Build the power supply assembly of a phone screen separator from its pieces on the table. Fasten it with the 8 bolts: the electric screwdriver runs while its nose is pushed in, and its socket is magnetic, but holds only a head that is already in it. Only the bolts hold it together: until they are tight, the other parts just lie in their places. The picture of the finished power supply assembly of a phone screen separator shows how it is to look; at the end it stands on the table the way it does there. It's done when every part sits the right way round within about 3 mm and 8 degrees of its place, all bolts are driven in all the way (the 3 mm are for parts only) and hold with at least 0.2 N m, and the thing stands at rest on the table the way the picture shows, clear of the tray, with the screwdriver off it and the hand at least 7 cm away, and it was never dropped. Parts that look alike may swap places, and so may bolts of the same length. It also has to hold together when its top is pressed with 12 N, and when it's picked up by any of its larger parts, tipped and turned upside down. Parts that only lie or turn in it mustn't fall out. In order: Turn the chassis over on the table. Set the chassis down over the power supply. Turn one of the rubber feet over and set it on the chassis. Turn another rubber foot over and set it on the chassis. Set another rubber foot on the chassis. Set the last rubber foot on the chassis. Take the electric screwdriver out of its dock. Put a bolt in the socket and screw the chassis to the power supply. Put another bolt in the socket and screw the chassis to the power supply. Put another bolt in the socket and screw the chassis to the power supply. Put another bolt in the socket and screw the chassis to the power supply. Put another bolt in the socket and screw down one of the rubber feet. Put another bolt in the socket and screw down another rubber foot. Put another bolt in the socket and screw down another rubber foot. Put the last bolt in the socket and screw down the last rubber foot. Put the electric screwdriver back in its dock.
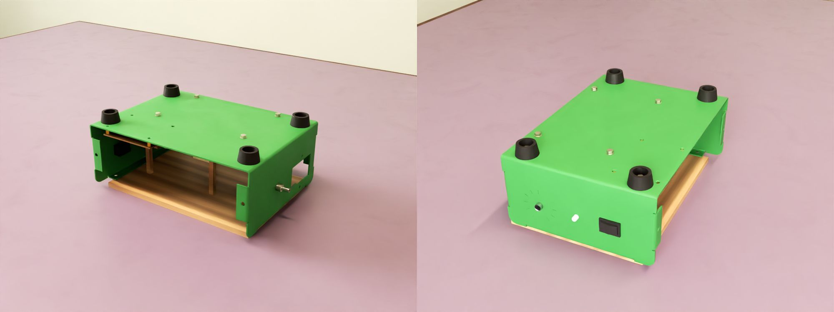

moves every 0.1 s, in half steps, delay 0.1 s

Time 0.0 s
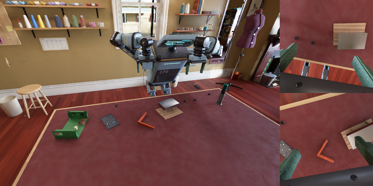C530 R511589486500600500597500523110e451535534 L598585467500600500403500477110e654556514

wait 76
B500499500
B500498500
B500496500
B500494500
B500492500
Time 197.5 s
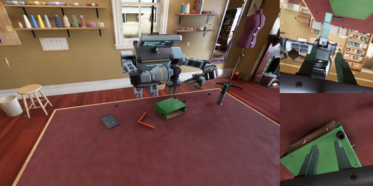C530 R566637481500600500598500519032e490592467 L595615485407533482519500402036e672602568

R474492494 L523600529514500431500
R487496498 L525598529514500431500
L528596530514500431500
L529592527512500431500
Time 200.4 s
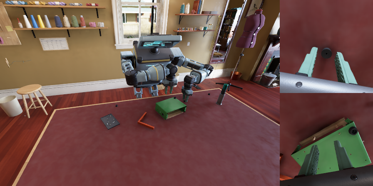C530 R559635479500600500598500519032e484592465 L607667500500600501520501402036e666609549

hold
L500502500
L500500500500500500481
hold
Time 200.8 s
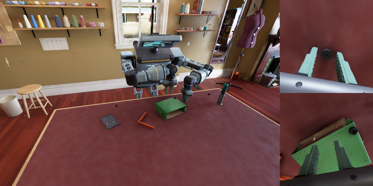C530 R559635479500600500598500519032e484592465 L607668500500600501520501402036e666609549

hold
hold
hold
L500500500500500500496
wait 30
R497498499501500497505 L499498498
R492494498501500490500 L499490498
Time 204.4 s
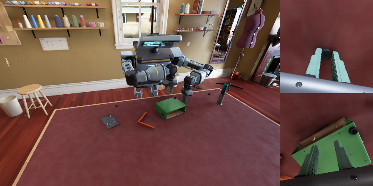C530 R559635479501600500598499519034e484592465 L607668500500600501520501402020e666609549

R485486494504500477500 L496476497499500503500
R479476491508500461497 L488460495498500508500
R470468487512500448500 L476448490496500518500
R465458485514500438500e358546512 L461436483494500531500
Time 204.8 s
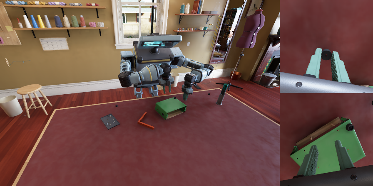C530 R555630478528596506594472518034e466597464 L604660499493600499520500402020e667607549

R462450485514500431500 L447430474492500543500
R461448483515500428500 L434428468489500554500
R458448482515498428500 L427428463488500561500
R456444478515498428500 L426422461487500564500
